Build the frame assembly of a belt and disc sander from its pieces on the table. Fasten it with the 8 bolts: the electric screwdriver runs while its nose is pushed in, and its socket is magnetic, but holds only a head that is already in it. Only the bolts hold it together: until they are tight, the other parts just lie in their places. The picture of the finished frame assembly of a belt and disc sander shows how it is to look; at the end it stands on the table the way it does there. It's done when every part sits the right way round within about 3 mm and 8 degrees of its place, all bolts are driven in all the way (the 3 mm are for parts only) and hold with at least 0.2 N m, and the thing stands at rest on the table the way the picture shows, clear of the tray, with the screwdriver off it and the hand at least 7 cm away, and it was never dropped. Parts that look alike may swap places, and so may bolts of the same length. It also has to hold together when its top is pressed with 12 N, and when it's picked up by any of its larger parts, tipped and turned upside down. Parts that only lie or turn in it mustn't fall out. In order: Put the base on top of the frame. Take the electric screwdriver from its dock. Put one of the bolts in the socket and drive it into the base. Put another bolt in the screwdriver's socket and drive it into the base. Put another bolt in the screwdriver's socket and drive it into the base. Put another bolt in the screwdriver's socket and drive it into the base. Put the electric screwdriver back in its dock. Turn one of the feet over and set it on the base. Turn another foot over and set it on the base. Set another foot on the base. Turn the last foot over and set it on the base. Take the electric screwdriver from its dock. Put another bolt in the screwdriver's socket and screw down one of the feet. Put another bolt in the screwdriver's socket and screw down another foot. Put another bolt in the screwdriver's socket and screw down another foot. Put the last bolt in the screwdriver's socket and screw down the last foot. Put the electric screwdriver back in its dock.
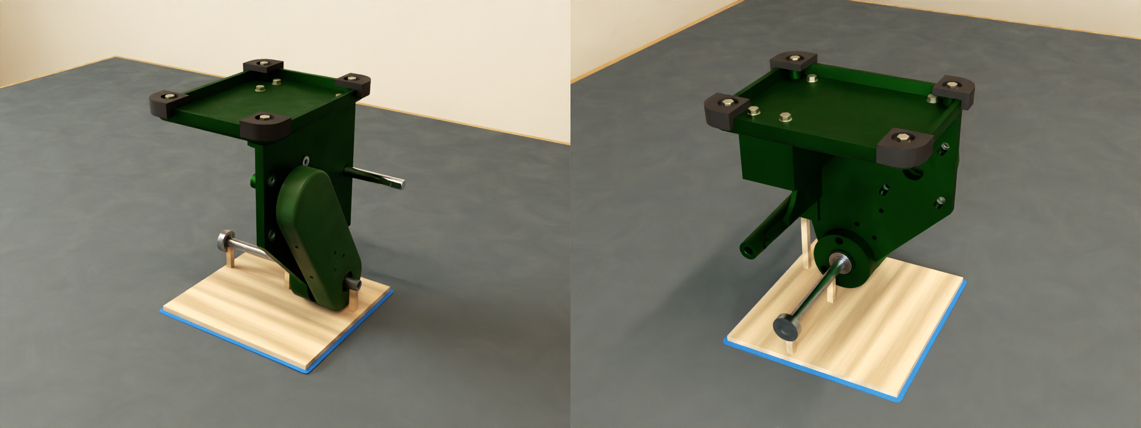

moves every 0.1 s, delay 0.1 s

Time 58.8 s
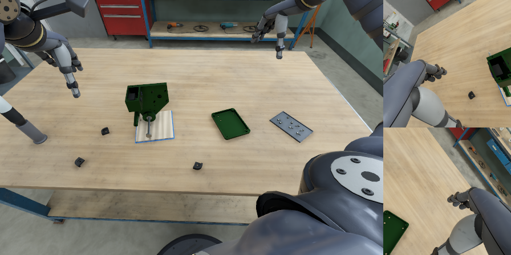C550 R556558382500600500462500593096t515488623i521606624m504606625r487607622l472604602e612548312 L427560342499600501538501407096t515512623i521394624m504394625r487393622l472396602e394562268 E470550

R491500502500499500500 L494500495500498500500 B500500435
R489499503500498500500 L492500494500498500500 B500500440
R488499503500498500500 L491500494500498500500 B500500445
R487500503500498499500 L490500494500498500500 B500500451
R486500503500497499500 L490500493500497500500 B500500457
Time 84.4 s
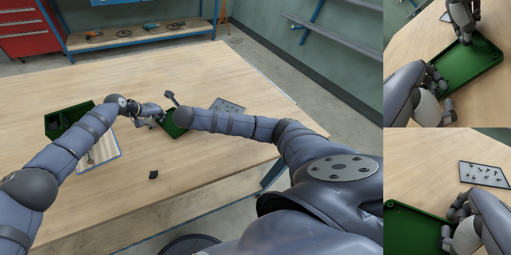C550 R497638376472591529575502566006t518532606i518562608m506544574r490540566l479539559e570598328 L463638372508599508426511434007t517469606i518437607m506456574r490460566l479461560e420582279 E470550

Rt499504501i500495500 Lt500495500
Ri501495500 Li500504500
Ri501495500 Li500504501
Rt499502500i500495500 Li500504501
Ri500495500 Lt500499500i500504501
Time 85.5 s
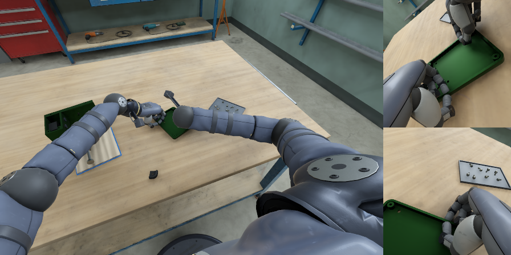C550 R497638376472591529575502566000t518538605i519554608m506544574r490540566l479539559e569598328 L463638372508599508426511434000t517461607i519446608m506457574r490460566l479461560e420582279 E470550

Rt501512493i503485490m500500497 Lt502488491i503514491
Rt501512494i503486491m500500497r500500497l501501497 Lm500500497r500500497
Rm500500497r500500497 Lt502487492i502514492m500500497r500500497l501500497
Rm500500497l501501498 Lt502487492m500500497
Rm500500497r500500497l500500498 Lm500500497r500500497
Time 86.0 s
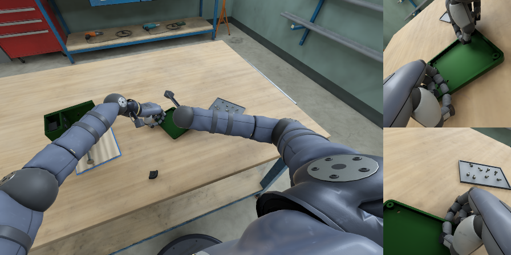C550 R497638376472591529575502566000t518538605i519553608m506544569r490540562l479540555e569598328 L463638372508599508426511433000t517461606i519446607m506456570r490460562l479461556e420582279 E470550

Rm500500497l500500498 Lm500500497r500500497l500500498
Rm500500497r500501497l500500498 Lm500500497l500500498
Rm500500497l500501498 Lm500500497r499499498l500499498
Rr500501498 Lm500500497
Rm500501498r500501498 Lm500499498r499499499l500499499
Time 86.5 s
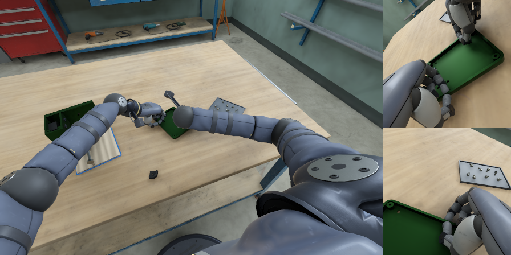C550 R497638376472591529575502566000t518538605i519553608m506544565r490541558l479540552e569598328 L463638372508599507426511434000t517461606i519446607m506456565r491460558l479461553e420582279 E470550

Rl500501499 Lm500499498r500499499l500499499
Rr499501499 Lm500499499
Rr499502499 Lr500499499l500499499
R500501500 L499500500r500499499l500499499
R500498499 L499497500
R500494499i503486490e501495503 L499493500r500498499e496493501
R500489500 L499488500
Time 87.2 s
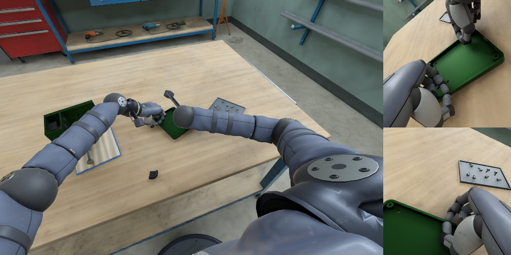C550 R497638375472592529575502566000t518538605i519552609m506545563r490543556l478542551e570597327 L463637372508599507426510434000t517461606i519447608m506455563r490458556l478458551e419581279 E470550

R501487500 L500486500e494490502
R501489499 L500489500
R501492500 L500492500
hold
Le499496501
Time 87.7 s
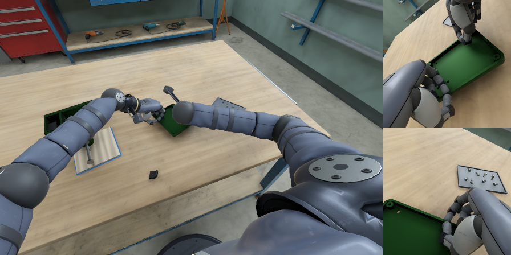C550 R497633376472592529575502566000t518538605i519552609m506545563r490543556l478542551e570596329 L463633372508599507426511434000t517461606i519447608m506455563r490457556l478458551e417578279 E470550

R500498499
hold
L499499499
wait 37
Rt502513493
hold
hold
hold
hold
hold
hold
hold
hold
hold
hold
hold
R501496499 L500495499
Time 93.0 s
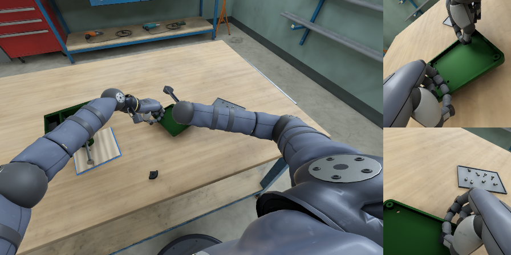C550 R497633376472592529575502566000t519538606i519552609m506545563r490543556l478542551e570596329 L463633372508599507426511433000t517461606i519447608m506455563r490457556l478458551e417577279 E470550

R501489499e501489500 L500489499e500490500
R500480499e501480500 L499481499e501480500
R500474499e501474500 L500474499e501474500
R500472499e501472500 L500471499e501472500
R500470500e501471499 L500470499e501471500
